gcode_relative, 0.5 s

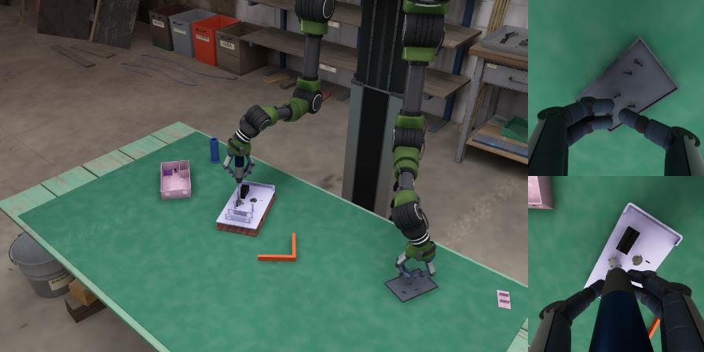R 513 -217 178, 2 -3 -100, -87 49 -4, 25, tips 0 -21 143, 12 23 145, -12 21 145. L 435 489 42, 10 -7 -99, -36 93 -10, 5, tips 0 12 129, 12 -11 131, -12 -11 130. Base. Camera 1633 965 1231, -61 -57 -55, -68 73 -1

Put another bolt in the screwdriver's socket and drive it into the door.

T1 G91 G1 X0.6 Y-0.4 Z-0.9 A0.0 B0.0 C0.0 S11.0
T2 G91 G1 X0.0 Y0.0 Z0.0 A0.0 B0.0 C0.0 S5.8
